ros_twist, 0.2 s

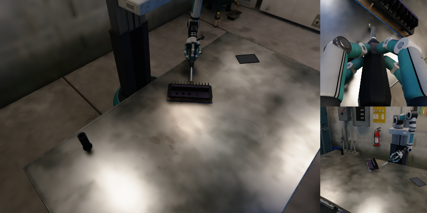R 450 75 89, 53 -66 -53, -84 -47 -26, 26, tips 0 -20 144, 21 -7 145, 12 17 145, -13 17 145, -21 -7 145. Base. Camera 1103 -917 973, -45 47 -76, 73 69 -1

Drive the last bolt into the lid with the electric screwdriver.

twist: {linear: {x: -0.001, y: 0.010, z: 0.002}, angular: {x: 0.00, y: 0.00, z: 0.00}}
gripper: {position: 0.011}
thumb: {thumb_x: 0.000, thumb_y: 0.000, thumb_z: 0.000}
index: {index_x: 0.000, index_y: 0.000, index_z: 0.000}
middle: {middle_x: 0.000, middle_y: 0.000, middle_z: 0.000}
ring: {ring_x: 0.000, ring_y: 0.000, ring_z: 0.000}
little: {little_x: 0.000, little_y: 0.000, little_z: 0.000}
cmd_vel: {linear: {x: 0.000, y: 0.000}, angular: {z: 0.00}}
